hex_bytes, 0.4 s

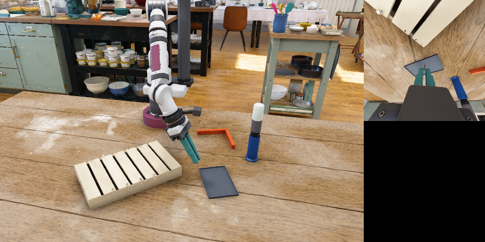R 44 534 742, 44 89 -12, 36 -5 93, 6. Camera 1376, 0 47 88, 100 0 0

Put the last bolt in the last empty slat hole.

9EC6D268679237175FFFF
